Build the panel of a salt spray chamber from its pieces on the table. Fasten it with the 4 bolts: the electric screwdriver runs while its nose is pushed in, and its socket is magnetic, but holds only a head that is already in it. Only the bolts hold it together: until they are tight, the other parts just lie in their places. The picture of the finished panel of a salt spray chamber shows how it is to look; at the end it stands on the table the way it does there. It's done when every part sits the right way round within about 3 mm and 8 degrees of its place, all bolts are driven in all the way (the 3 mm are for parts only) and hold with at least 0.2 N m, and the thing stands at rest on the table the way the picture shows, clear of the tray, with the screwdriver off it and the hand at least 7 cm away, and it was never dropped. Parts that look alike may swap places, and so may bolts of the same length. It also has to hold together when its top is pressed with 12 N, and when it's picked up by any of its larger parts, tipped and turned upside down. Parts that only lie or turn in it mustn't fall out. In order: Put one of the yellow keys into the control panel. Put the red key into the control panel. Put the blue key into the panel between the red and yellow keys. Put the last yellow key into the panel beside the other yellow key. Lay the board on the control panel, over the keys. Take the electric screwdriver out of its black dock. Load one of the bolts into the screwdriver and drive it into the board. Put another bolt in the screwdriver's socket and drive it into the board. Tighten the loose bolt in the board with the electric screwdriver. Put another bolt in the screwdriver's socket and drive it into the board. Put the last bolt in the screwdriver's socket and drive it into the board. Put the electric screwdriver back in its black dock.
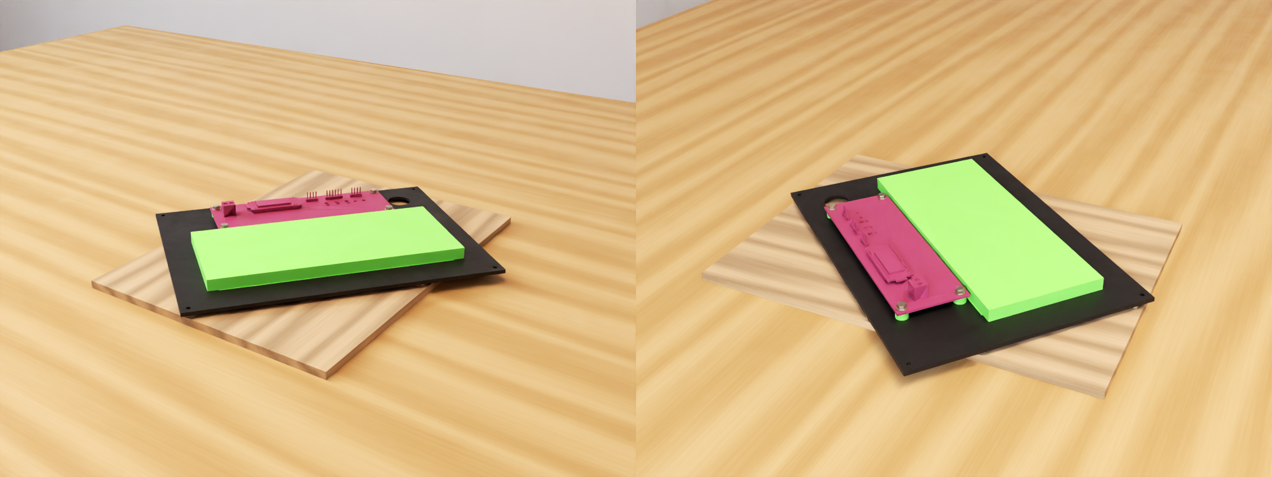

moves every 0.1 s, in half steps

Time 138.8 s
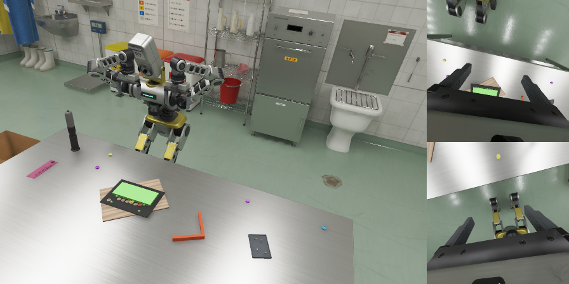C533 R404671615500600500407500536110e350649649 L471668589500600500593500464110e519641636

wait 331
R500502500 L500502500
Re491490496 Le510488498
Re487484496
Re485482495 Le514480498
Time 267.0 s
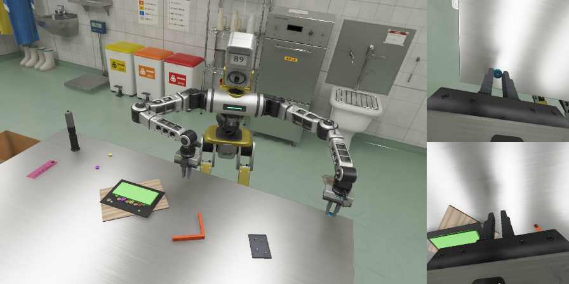C533 R494727521499600500595501469014e433666558 L651726475501600501407500536019e651662546

R564498523
R544496515
R522500509
hold
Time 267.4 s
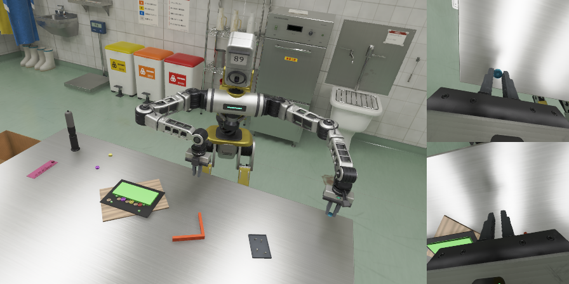C533 R504726524499600500595501469014e438665552 L651726475500600501407500536019e651661546

R502498501
hold
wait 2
B500500499
R495500502 L494500495 B500500491
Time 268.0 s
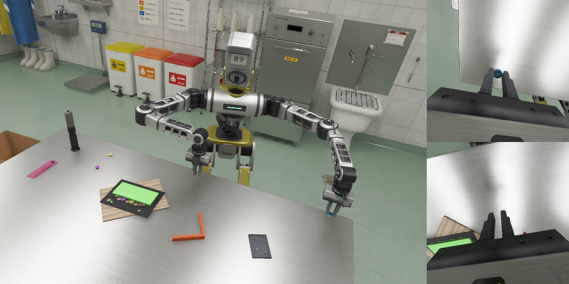C533 R504726525500600500595500469014e438665552 L650726474500600501407500536019e651661546

R486500506500504500500 L480500486500504500500 B500500479
R474500512500508500500 L458500472500508500500 B500500465
R467502517500510500500 L445500466500510500500 B500500453
R468502520500512500500 L441500466500512500500 B500500443
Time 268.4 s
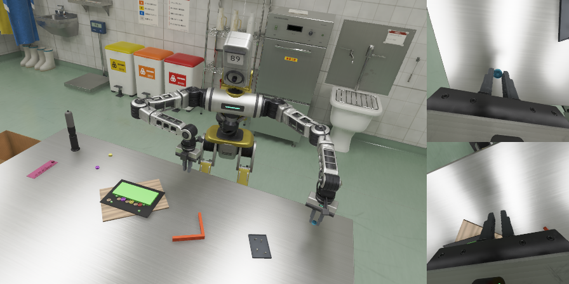C533 R489726533500600500588500453014e429665567 L624726459500600501414500551019e638662532

R470500521500510500500 L445500472500510500500 B500500435
R475500519500508500500 L451500478498508499500 B500500429
R480500517500508500500 L459498484498508499500 B500500424
R488500514500506500500 L467498490 B500500423
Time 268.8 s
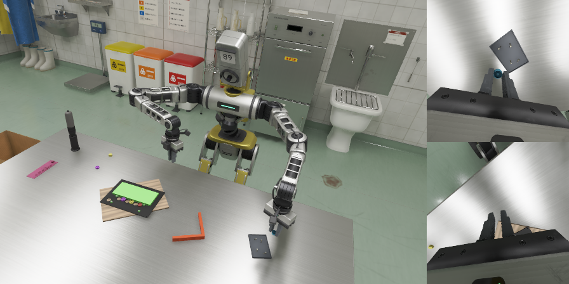C533 R468726552500600500572500431014e419665599 L578726443500600500432500573019e608663512

R494500508 L479500496500504500500 B500500424
L496500500 B500500428
R503500495 L511500501500498500500 B500500433
R508498488500496500500 L525500499500494500500 B500500442
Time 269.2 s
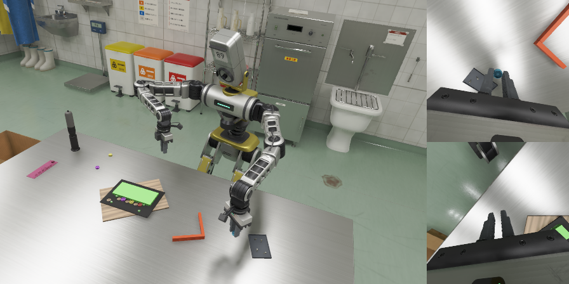C533 R457726570500600500556500417014e418665628 L541726440501600500448500586019e582663501

R511498483500494500500 L537500498500494500500 B500500452
R513500475500492500500 L550500498499492502500 B500500464
R515500470500490500500 L559500498499490502500 B500500476
R517500466500490500500 L567500496500490500500 B500500489
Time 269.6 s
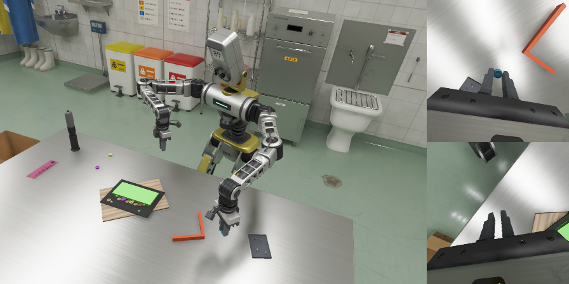C533 R455726573500600500553500415014e420665637 L535726440500600500451500587019e579662497

R517500466500490500500 L569500497500490500500
R515500470500490500500 L559500498502490501500
R512500481 L538500501502494501500
R504500491500498500500 L515500501
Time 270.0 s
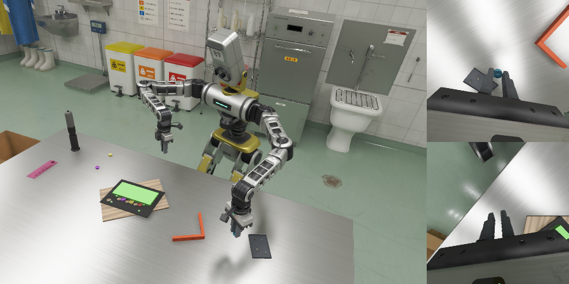C533 R458726568500600500558500418014e421666630 L546726440500600501446500584019e589661497

R502500496500498500500 L506500501
hold
R500500500
L498500499500498500500
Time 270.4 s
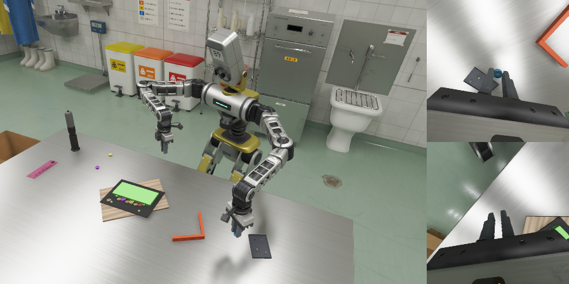C533 R458726567500600500558500419014e421666629 L546726440500600500446500584019e589661497

hold
L500500500500500500500
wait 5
R490502502
R478504504
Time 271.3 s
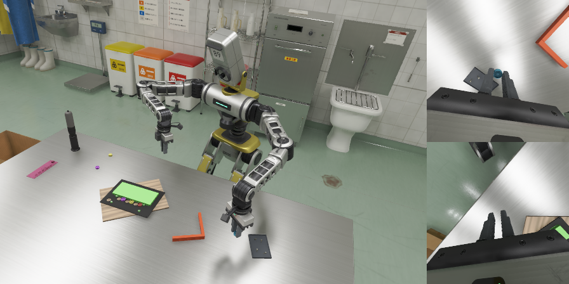C533 R457726568500600500558500419014e421666630 L546726440500600500446500584019e589661497

R453506510
R430506514500498500504
R411506516
R401508515500498500504
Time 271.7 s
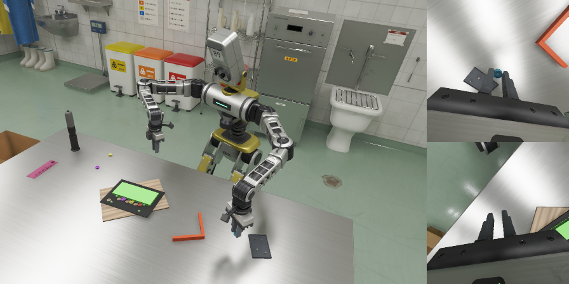C533 R444727570500600500559500419018e421666638 L546726440500600500446500584019e589661497

R395510517
R394510519500498500504
R396510520
R395512521499498502504
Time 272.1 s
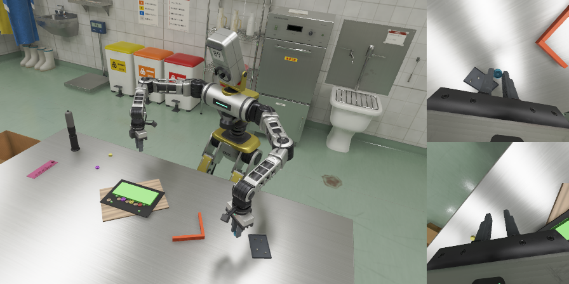C533 R421729574501600500560500420026e421667646 L546726440500600500446500584019e589661497

R394516519499496502500
R394520516e500500496
R397524513
R402526513501498503500
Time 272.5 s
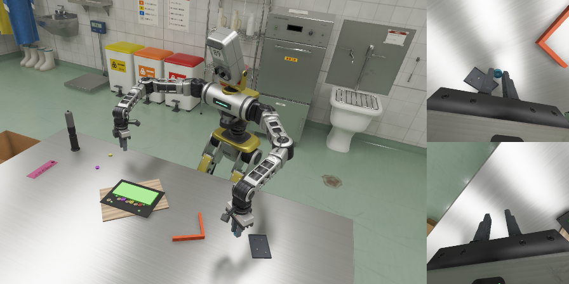C533 R399733578501600500561500421030e421667646 L546726440500600500446500584019e589661497

R411532516
R423534515500498500500
R445532512
R467526508499498502500
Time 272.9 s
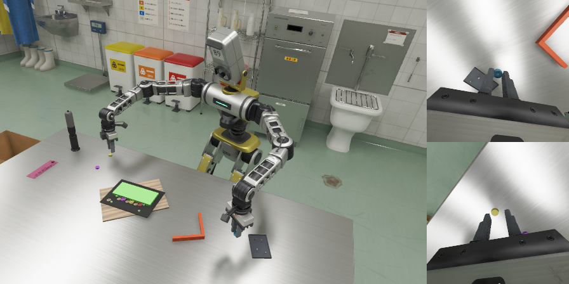C533 R383740582501600500562500422030e421670640 L546726440500600500446500584019e589661497

R486514502
R496506500
hold
hold
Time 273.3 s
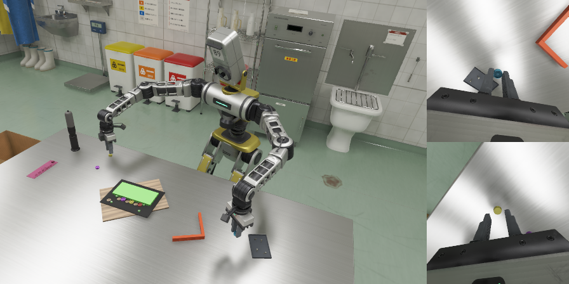C533 R381742582500600500563500422030e421671640 L546726440500600500446500584019e589661497

hold
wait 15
R498504499
R497508501
R497510501
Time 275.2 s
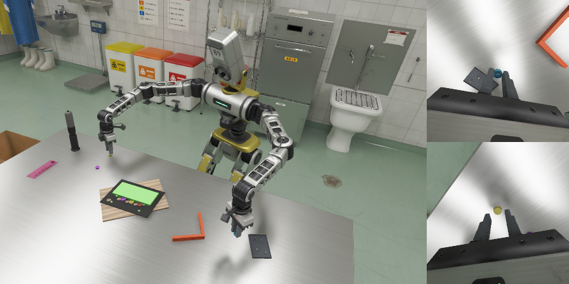C533 R380743582500600500563500422030e421672639 L546726440500600500446500584019e589661497

R498512499
R501512498
R501512498
R500510500
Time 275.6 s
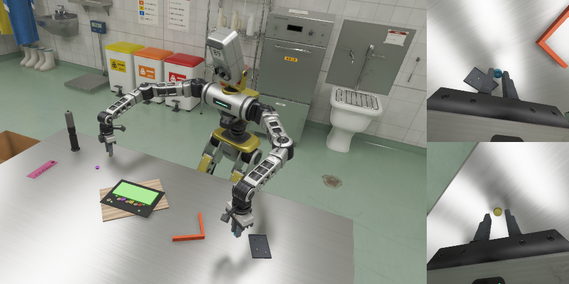C533 R380745582500600500563500422030e421673638 L546726440500600500446500584019e589661497

R502512501
R501512503
R501510503
R502508501
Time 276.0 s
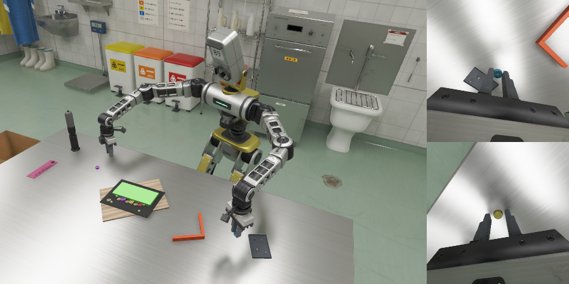C533 R381748582500600500563500422030e421674638 L546726440500600500446500584019e589661497

R502508501
R500506500
R500504500
R501504498
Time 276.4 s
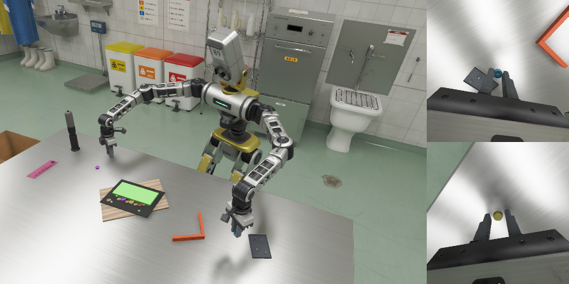C533 R381749582500600500563500422030e422674638 L546726440500600500446500584019e589661497

R501506498
R498506499
R497510501
R500502500
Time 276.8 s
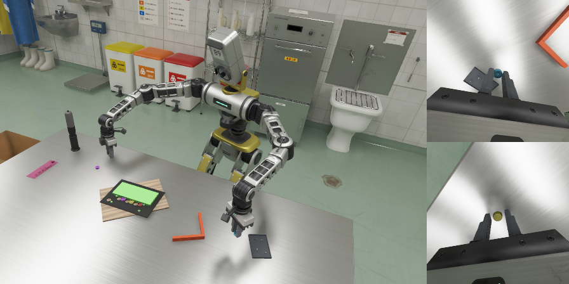C533 R381749582500600500563500422030e422674638 L546726440500600500446500584019e589661497

hold
hold
R498502499
hold
hold
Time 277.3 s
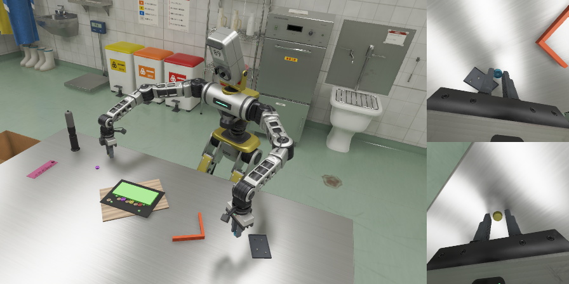C533 R381749582500600500563500422030e422674638 L546726440500600500446500584019e589661497

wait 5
R498500499
R497496501
R497492501500500500497
R500492500
R500496500
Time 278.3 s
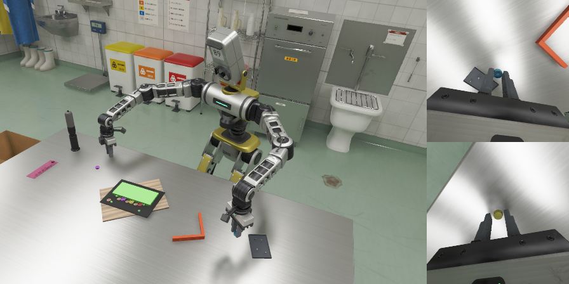C533 R380748582500600500563500422027e422674638 L546726440500600500446500584019e589661497

hold
hold
hold
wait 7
R500500500500500500482
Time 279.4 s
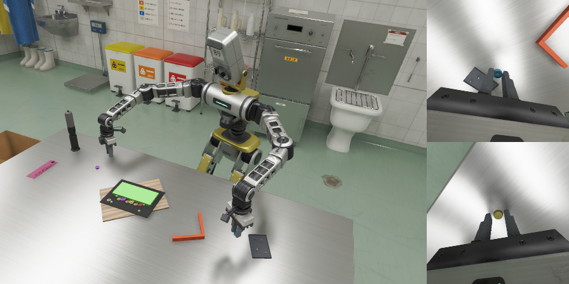C533 R380748582500600500563500422025e422674638 L546726440500600500446500584019e589661497

hold
hold
R500500500
hold
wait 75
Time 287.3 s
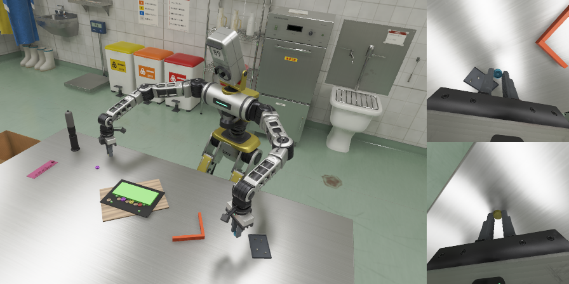C533 R380748582500600500563500422017e422674638 L546726440500600500446500584019e589661497

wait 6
R500496500 L500496500
R500490500 L500486500
R500478500 L500472500
R502464501 L502454501
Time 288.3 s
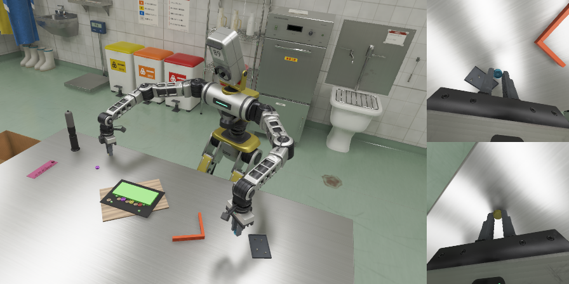C533 R380746582500600500563500422017e421673639 L546723440500600500446500584019e589660497

R512448499 L504436502
R533436496 L504418502
R555434494 L504408502
R573448492 L503406499
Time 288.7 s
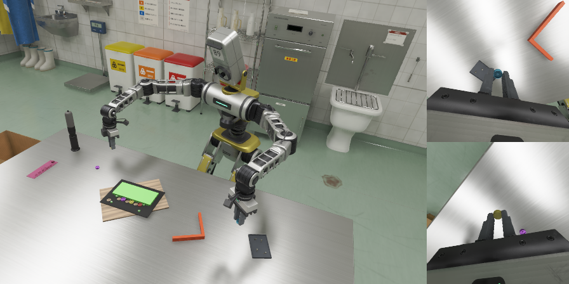C533 R387733581499600500563500422017e421668644 L547707440500600500446500584019e591653498

R587464492 L499408497
R595478494 L499408497
R598486493 L501414498
R599492494 L501426498
